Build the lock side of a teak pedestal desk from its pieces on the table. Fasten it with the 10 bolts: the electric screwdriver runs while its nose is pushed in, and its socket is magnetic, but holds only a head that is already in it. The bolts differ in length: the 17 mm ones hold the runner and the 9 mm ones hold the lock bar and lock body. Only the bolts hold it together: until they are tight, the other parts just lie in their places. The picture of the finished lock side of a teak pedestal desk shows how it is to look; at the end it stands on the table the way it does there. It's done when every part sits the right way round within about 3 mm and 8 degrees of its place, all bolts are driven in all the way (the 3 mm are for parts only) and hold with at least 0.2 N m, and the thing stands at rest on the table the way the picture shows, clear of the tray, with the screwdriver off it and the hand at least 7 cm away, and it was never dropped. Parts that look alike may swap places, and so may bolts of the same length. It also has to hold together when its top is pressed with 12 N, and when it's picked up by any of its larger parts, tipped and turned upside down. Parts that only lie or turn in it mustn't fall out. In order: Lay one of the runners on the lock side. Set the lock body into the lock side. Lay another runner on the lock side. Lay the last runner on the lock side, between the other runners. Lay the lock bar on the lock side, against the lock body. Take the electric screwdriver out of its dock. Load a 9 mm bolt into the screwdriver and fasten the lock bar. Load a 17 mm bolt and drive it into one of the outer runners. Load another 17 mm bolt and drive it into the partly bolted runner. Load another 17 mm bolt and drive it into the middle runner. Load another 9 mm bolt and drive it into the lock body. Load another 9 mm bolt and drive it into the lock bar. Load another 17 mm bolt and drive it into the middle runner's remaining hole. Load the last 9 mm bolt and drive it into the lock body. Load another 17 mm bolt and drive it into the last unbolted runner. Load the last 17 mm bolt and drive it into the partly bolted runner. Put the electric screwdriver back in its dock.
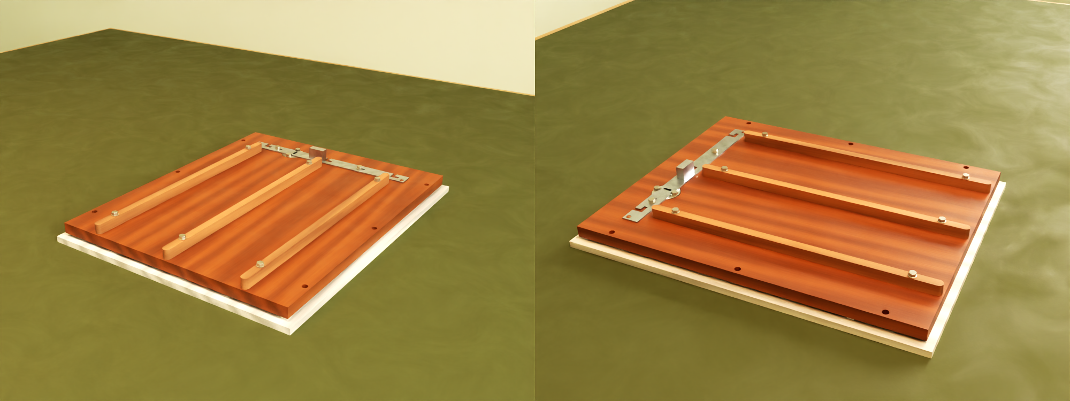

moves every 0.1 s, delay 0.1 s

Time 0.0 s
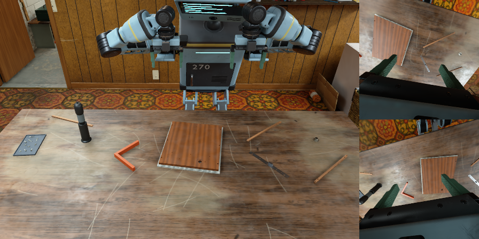C535 R488629536500600500600500499110e422611554 L570622514500600500600500499110e635601536

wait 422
L501502500500498500497
L503507500500493500500e507495505
L505513500500487500492e512490509
L508518500500480500500e516489512
L510526499500472500488e519493512
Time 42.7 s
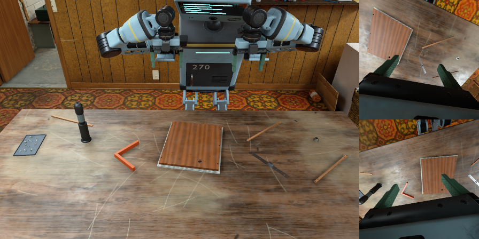C535 R488629536500600500600500499110e422611554 L573628514501600500597499524094e640598539

L513536499500463500500
L515541499500457500488
L516544500500455500500e520514506
L515542500500456500490
L514540500500458501500
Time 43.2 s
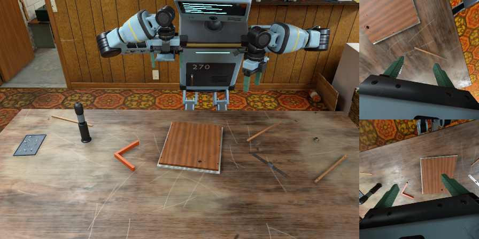C535 R488629536500600500600500499110e422610554 L580649514501600500557499582066e650603543

L514539499500459501488e515513506
L515541499500457500500
L515542499500456500489
L515542499500455500500
L514539499500459500493e510513504
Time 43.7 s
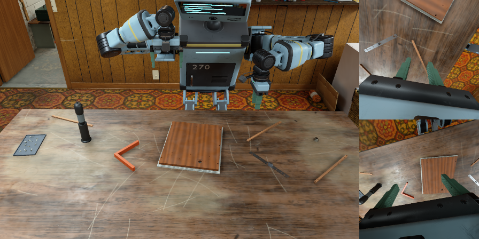C535 R488629536500600500600500499110e422611554 L588671513500600501478499598042e658612545

L512533500500466500500
L508526500499474500497
L505519501500482499500
L503509500500490500500
L502504499500496500500
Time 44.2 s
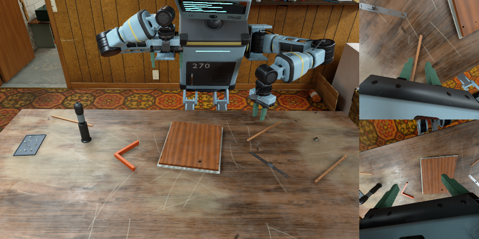C535 R488629536500600500600500499110e421610555 L592684514500600500438500579032e661617547

hold
hold
hold
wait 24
L500504500
L500510500
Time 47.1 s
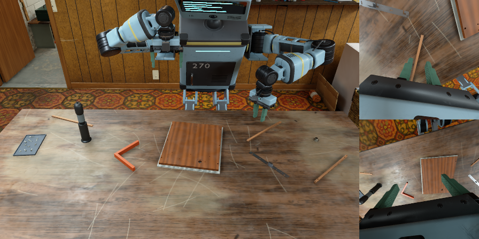C535 R488629536500600500600500499110e421610554 L593685513501600500438500579032e661617546

L500518499
L500524499
L501530499
L502533499
L501529500
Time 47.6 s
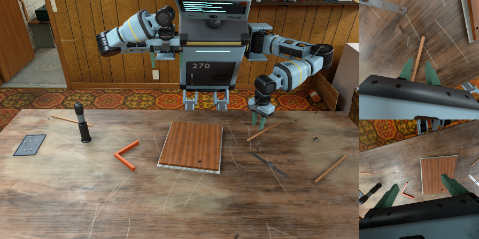C535 R488629536500600500600500499110e421610554 L593699513501600501438500579032e660624545

L500523501e498508498
L500518501
L500514501
L500511500
L501506500
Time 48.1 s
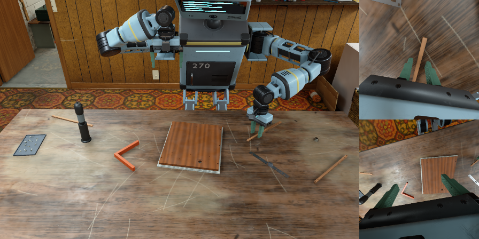C535 R488629536500600500600500499110e421610554 L593709513501600500438500579032e659628544

L501503500
hold
hold
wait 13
L500500500500500500468
hold
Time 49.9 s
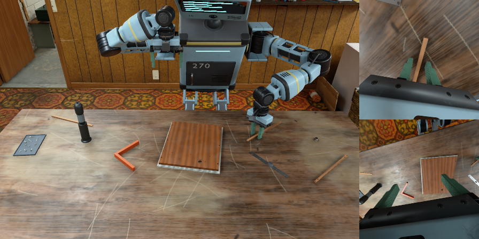C535 R488629536500600500600500499110e421610555 L593709513501600500438500579017e659629544

hold
hold
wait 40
R500500500500501500500 L500499500
R502501498500505499500e498495504 L500495500
R504502496500510498493e496489508 L500490500
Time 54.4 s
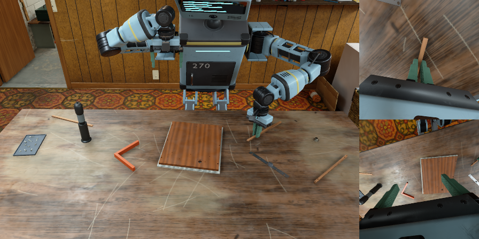C535 R488630535501600500600499495110e421609555 L593708513501600500438500579009e659628544

R506503494499519497500e495483511 L499485500
R509505491499527495493e495481513 L498480500500502501500
R511507488500534493500 L495476501501507502500
R513508486501539492492e499497502 L492474503501512504500
R515508486501541491500 L486475504501519507500
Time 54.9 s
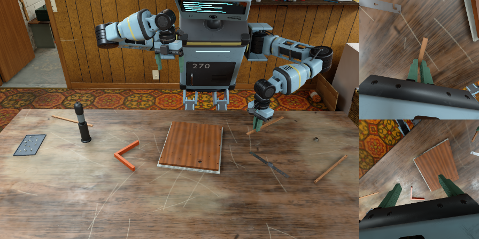C535 R493633530510599498583490444089e420602559 L591697514497600501446498584009e660623545

R514509486502541491493 L481480506500525510500
R514509486504541490500 L477483509500530512500
R514508486504541490493e500500500 L475484510499533513500
R514508486506540490500 L475486509497532513500
R514507486507540489493 L476487509496530513500
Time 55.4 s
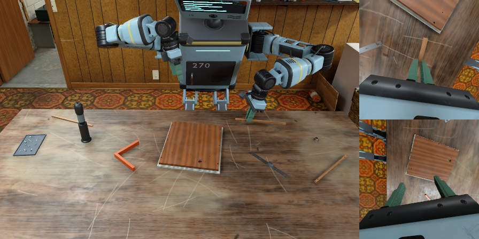C535 R501637522524597492518488402075e420603558 L579687518478597506500494600009e661623546

R514507486508540488500 L476486509495531514500e499502499
R513507487509539488493e500500500 L475485508493532515500
R513508487510539488500 L474484508491532516500
R513508486511539488492 L475484508490531516500
R513509486513538487500 L477485509489529515500
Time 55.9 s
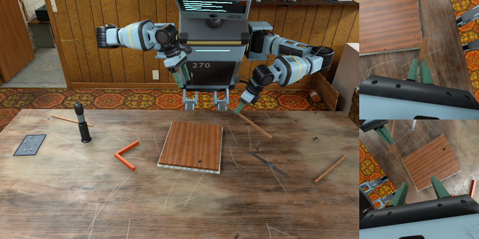C535 R508642515537592487446510417053e421604557 L565679523457589512555515582009e660626545

R513507486513538487493e501502498 L477484508488527515500
R513507487514538486500 L476484508487527516500
R514506487515537486493 L476484509486528517500
R514507486516536485500e503502496 L476483509484528518500
R514508486517534485495 L476483508482526519500
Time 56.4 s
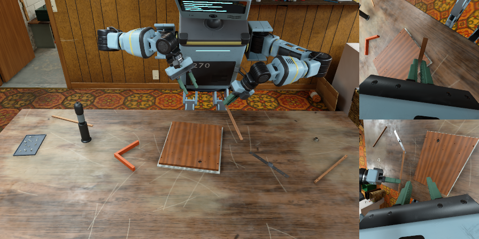C535 R516646507549585482413545478039e422606555 L552670527439577518577552536009e658632544

R514510487516530487500 L476483508481525519500
R514512488513524489500 L477485509481523518500
R513512490509517492500 L480487507484519515500
R511512493506511495500 L484490506487514512500
R507509496 L489493504491510509500e497505497
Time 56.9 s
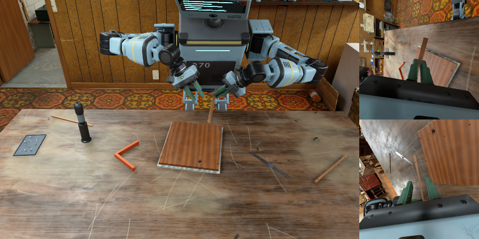C535 R523652502556580479423560523034e425608551 L540662531426563523562578487009e654639542

R504506499500501500503e503499498 L493495503494506506500
R502502500 L497497501
R501499500500500500495 L499498500499501501500
hold
hold
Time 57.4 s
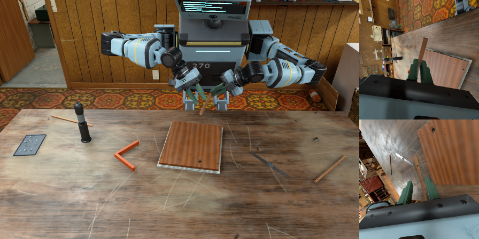C535 R524653501556580479424560525032e426608550 L539661532423560524556580479009e654640542

hold
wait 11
R500501500
R501503500
R502506500
R504510499
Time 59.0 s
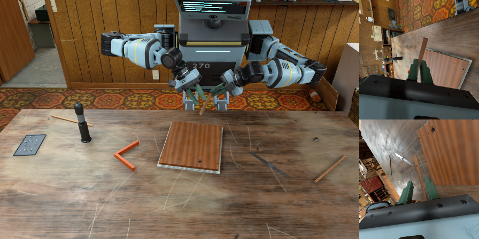C535 R525655501556580479424560525032e426609550 L539661532423560524556580479009e654640542

R506513498
R506513497
R505510498
R504506498
R502503499
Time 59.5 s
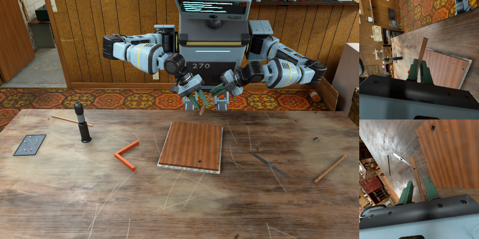C535 R528660500556580479424560524032e429611547 L539661532423560524556580479009e654640542

R501502499
hold
R500500500
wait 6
R500500500500500500468
hold
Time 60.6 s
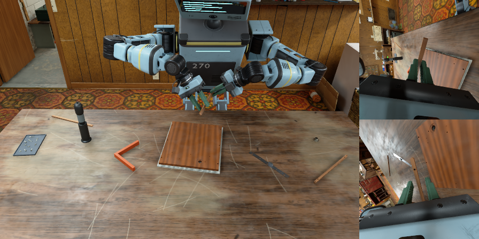C535 R528661500556580479424560524028e429611547 L539661532423560524556580479009e654640542

hold
hold
hold
hold
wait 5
L500500500500500500514
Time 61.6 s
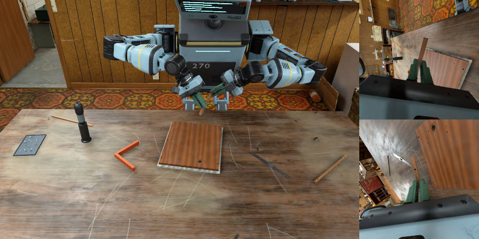C535 R528661500556580479424560525007e429611547 L539661532423560524556580479009e654640542

hold
hold
hold
L502499500
L506496499
L510492497
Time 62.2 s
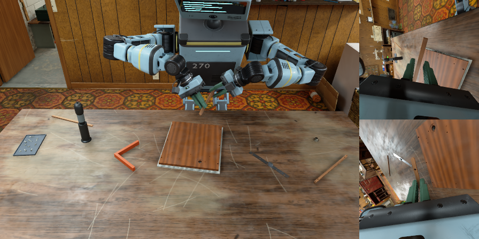C535 R528661500556580479424560524007e429611547 L539661532423560524556580479023e654639542

L514489495
L516487495
L515488495
L511492496
L505496498
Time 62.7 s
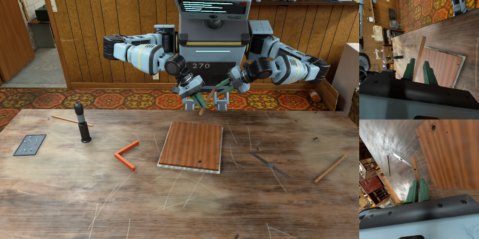C535 R528661500556580479424560524007e429611547 L547655529423560524556580479023e659637545

hold
L500500500
hold
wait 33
R497503499500500501500 L504501499502498498500
R493506498501499503500 L509503498505495496505
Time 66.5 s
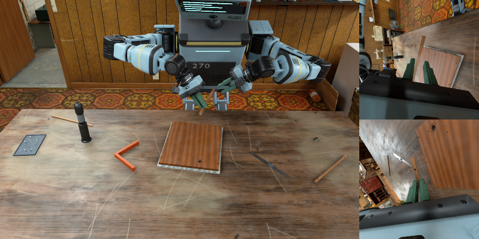C535 R527661500555581479423559524007e429611547 L548654529424560523557580481023e660637546

R488512496502498506500 L517506497509491493500
R484517494502498510500 L524510495512488491500
R477523492503498513500 L533513493516483487500
R470528490504497516500e507498495 L540515491520478484500e519486518
R467530489505496517500 L544515490522474483500
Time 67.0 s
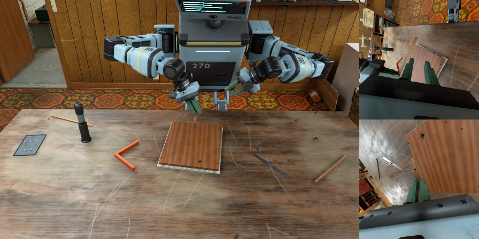C535 R518670497542589484414545524007e431612546 L561659526430568521571569512028e667633553

R468529489505496517500 L546516491522473482503
R469530490506496517500 L545517492520473483500
R468530490505496517500 L542516492517474484500
R470531491505496515500 L542515492516473484500
R475530491504497513500 L544516492517470484504
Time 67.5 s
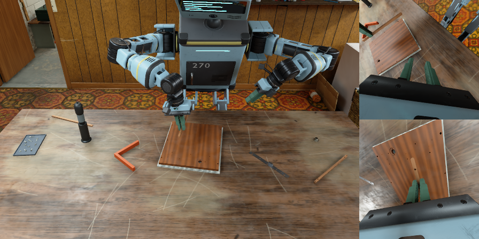C535 R499688490510599497402511519007e437615541 L587669521446582516563527573031e676629563

R483525493503498509500 L546517491516468484500e511493517
R490520496502499506500 L546517491514468484500
R495514499 L544516492513468485500
R498510500 L540516493511470487504
L541515491510469487500
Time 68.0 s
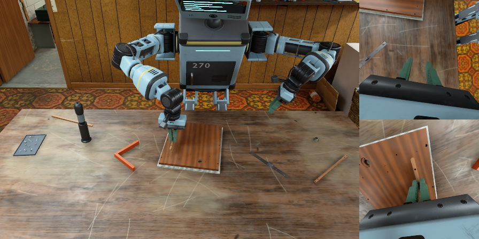C535 R494698488500600501401500517007e440619538 L610677517460591512517495598039e681627571

L543513490509467486500
L544513490507466486500
R500500500 L543514492506467487504
L544515492505466488500
L545516491504465488500e504498508
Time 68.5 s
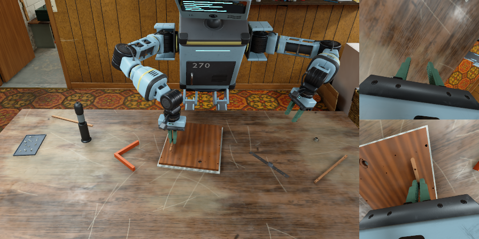C535 R494699488501600500401500517007e440619538 L633684513478597506453484587043e683627577

Re501497499 L546516491503464488500
L544514492501464489503e503501507
L539512494500468490500
L532508494499475492500
L523510497500482494500
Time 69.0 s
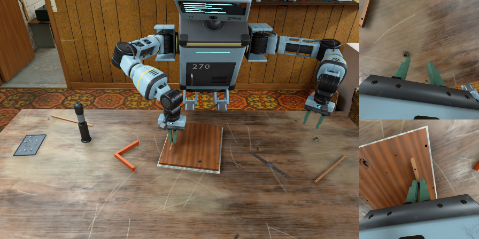C535 R494698488501600500401500517007e441618538 L656692509496600501409495541046e685628580

R500500500 L515505497499488496500
L507503498500494498500
L502501499
L500500500500500500500
L500500500
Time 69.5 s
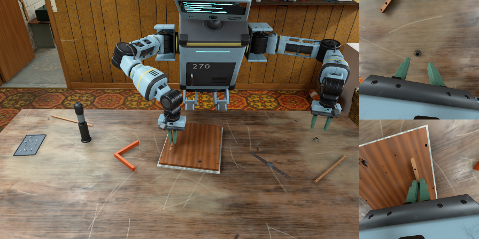C535 R494699488501600500401500517007e441618538 L662694508500600501403500526046e685628580

hold
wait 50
R500501500
R501503500
R502507500
R502510500500499501500
